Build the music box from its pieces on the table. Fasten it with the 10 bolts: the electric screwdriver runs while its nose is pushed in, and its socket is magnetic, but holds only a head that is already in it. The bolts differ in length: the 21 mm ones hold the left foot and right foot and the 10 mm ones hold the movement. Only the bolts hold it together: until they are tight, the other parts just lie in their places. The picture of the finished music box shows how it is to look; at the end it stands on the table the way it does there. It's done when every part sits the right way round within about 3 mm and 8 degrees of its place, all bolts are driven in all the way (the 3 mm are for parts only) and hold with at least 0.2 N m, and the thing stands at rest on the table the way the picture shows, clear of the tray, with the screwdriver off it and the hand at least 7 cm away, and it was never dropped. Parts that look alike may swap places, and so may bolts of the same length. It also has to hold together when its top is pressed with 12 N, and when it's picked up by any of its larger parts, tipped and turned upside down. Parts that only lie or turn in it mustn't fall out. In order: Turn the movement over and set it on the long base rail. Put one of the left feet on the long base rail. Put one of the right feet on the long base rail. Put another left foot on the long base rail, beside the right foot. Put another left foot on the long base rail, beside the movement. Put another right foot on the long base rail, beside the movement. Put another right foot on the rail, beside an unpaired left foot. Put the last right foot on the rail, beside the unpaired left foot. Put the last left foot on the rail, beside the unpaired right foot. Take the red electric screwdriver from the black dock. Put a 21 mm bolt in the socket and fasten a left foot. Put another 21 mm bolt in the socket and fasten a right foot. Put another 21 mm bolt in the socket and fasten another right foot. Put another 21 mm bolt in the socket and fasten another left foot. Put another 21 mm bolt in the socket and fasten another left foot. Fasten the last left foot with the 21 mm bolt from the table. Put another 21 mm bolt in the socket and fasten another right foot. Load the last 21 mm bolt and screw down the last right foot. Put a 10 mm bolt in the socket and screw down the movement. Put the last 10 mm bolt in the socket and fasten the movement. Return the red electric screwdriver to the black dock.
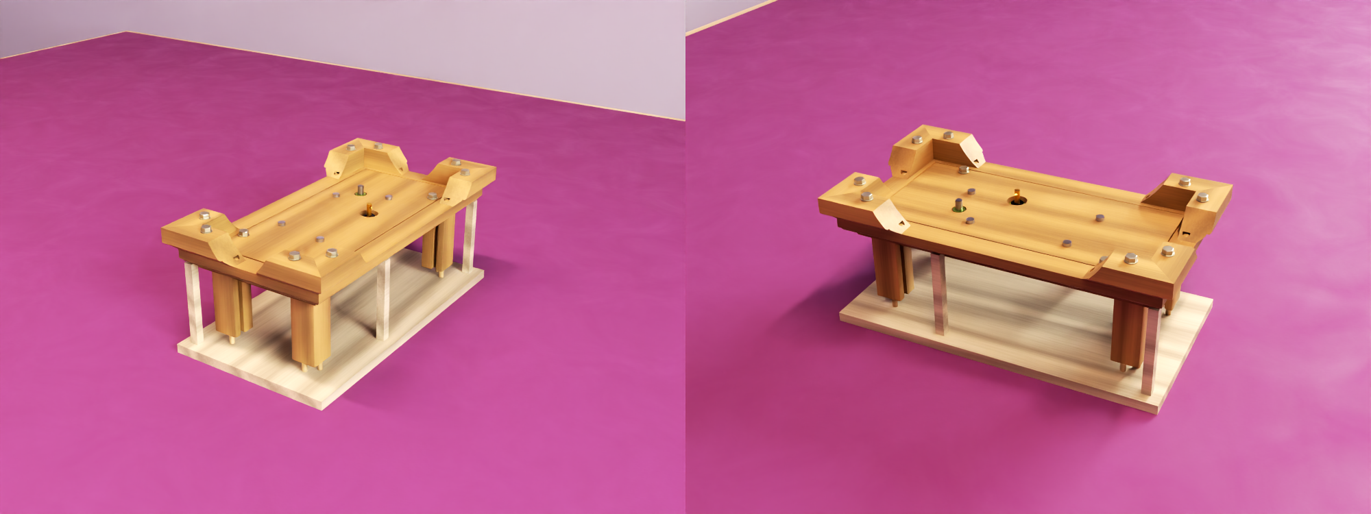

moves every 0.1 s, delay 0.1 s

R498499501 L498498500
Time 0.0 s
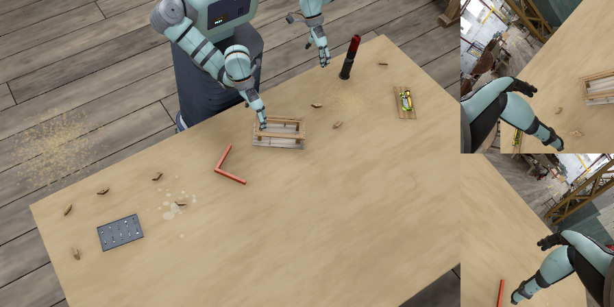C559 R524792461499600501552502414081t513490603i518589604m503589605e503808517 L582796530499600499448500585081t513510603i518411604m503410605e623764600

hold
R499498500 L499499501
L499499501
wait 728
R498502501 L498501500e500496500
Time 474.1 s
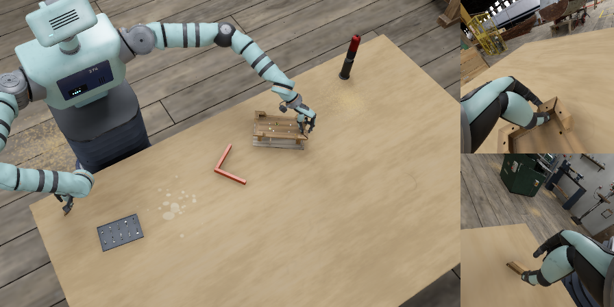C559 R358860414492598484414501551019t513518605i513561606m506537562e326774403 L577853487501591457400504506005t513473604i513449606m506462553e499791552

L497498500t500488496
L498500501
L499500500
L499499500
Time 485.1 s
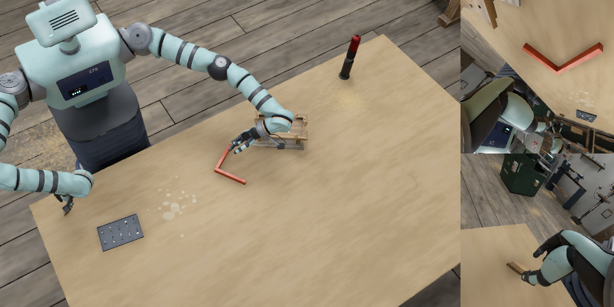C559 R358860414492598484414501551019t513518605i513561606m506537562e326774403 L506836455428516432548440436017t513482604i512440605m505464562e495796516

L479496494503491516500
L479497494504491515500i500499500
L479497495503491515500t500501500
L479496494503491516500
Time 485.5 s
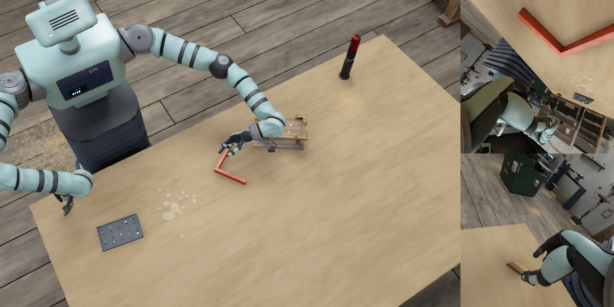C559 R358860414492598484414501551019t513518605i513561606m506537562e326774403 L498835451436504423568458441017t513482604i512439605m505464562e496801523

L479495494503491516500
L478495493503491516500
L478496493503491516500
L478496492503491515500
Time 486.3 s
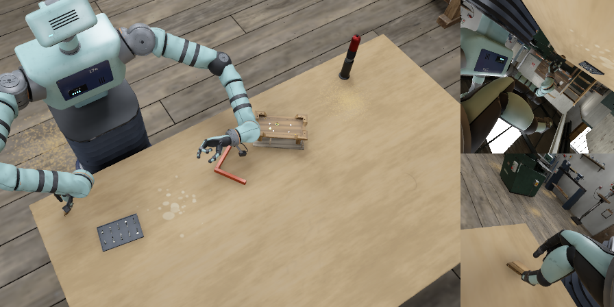C559 R358860414492598484414501551019t513518605i513561606m506537562e326774403 L481832444461488409592503461018t512482604i513439606m505464562e494815538

L474495491503491515500
L474495491503491516500
L474495490503491516500
L473495489503491515500
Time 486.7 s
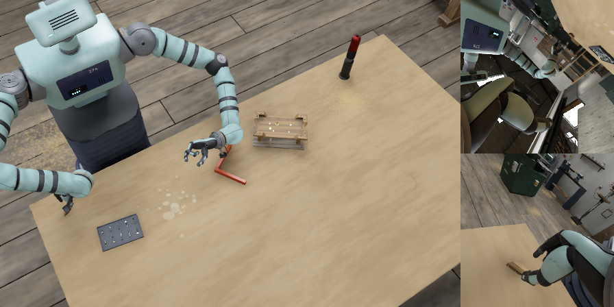C559 R358860414492598484414501551019t513518605i513561606m506537562e326774403 L471830439477485404593528474018t512482604i513439606m505464562e491822544

L471494489503491515500
L470494489504491515500
L473495490503492512500
L478495492502494509500
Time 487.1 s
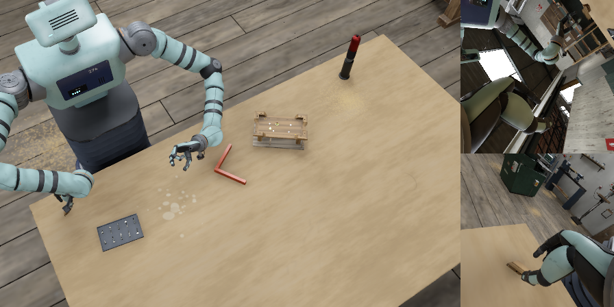C559 R358860414492598484414501551019t513518605i513561606m506537562e326774403 L459828434494488401586549488018t512483604i513439606m505464562e485831547

L486497496501497506500
L494498500
L498498501
hold
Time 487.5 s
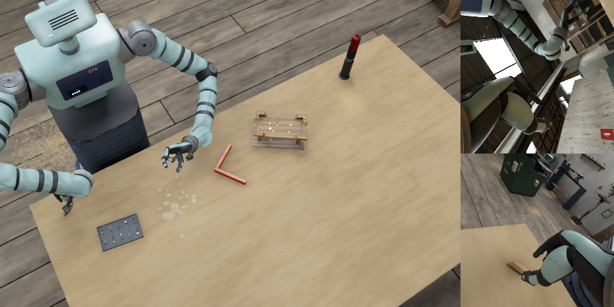C559 R358860414492598484414501551019t513518605i513561606m506537562e326774403 L455828432498489401583556492018t512483604i513439606m505464562e480837547

hold
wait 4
R499505501
R498514501
R499516501
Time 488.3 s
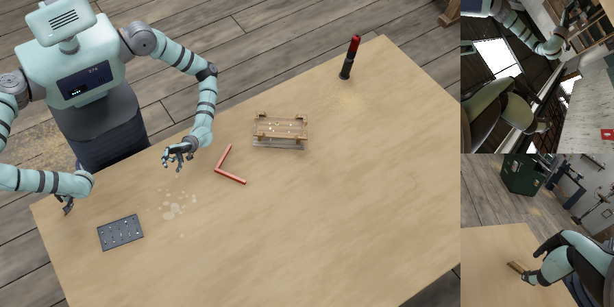C559 R357862414492598484414501551019t513518605i513561606m506537562e326775403 L455828432498489401583556492018t512483604i513439606m505464562e480837547

R500514501499499500500
R499513501
R498512502
R499507502
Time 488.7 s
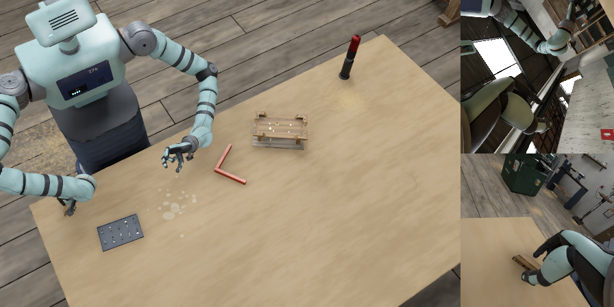C559 R357869415492598484413501550019t513518605i513561606m506537562e328780402 L455828432498489401583556492018t512483604i513439606m505464562e480837547

R499502501
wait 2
Rt500504500i499497500
Rt500509500i500492500
Ri500491500
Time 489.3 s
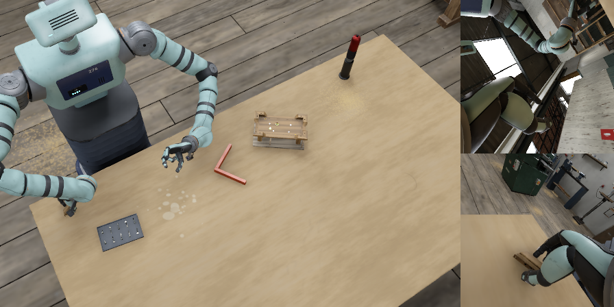C559 R357871415492598483413502550018t512518605i513560606m506537562e328782402 L455828432498489401583556492018t512483604i513439606m505464562e480837547

Rt501508498i501494498
Rt501512497i501490497m500500497
Rt501512496i502489496
hold
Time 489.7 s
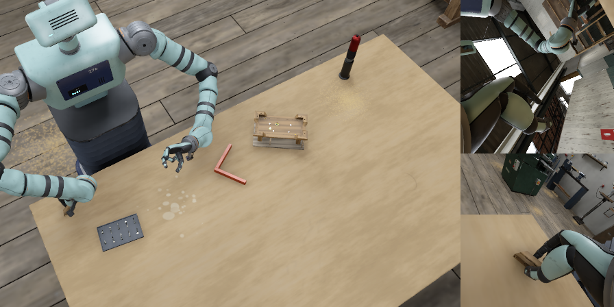C559 R357871415492598483413502550004t513528604i513551604m506537561e328782402 L455828432498489401583556492018t512483604i513439606m505464562e480837547

Rm500500497
hold
Rm500500497
hold
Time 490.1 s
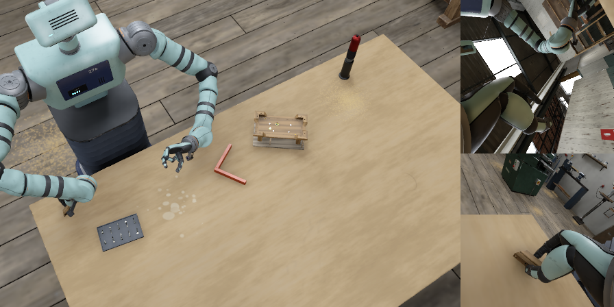C559 R357871415492598483413502550003t513529604i514551604m506537557e328782402 L455828432498489401583556492018t512483604i513439606m505464562e480837547

Rm500500498
Rm500500498
Rm500500498
Rm500500498
R499497501m500501498
R499489501
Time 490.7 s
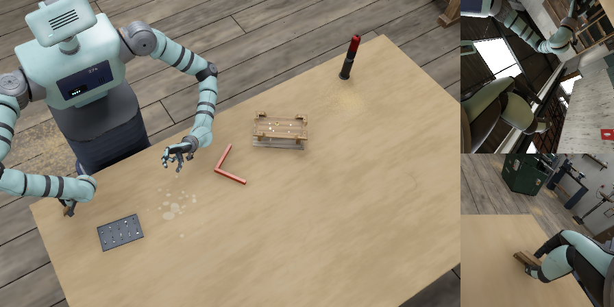C559 R357871415492598483413502550003t513529604i514551604m506537553e328782402 L455828432498489401583556492018t512483604i513439606m505464562e480837547

R500480500501501499500t501509498
R504475500503505496500
R508472502505510494500
R515470502506512492500
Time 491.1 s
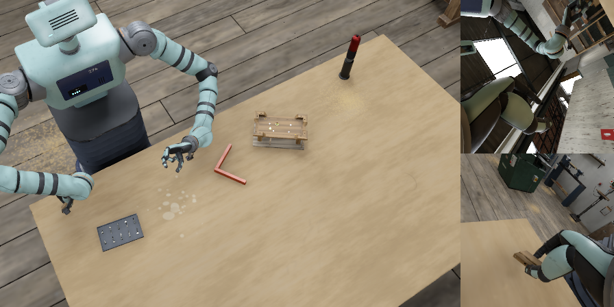C559 R359862415496599487416504555003t513529604i514550604m506538552e325777402 L455828432498489401583556492018t512483604i513439606m505464562e480837547

R522470502507514491500t501509497
R528471502507515490500
R531472503507514490500
R533474503507514490500
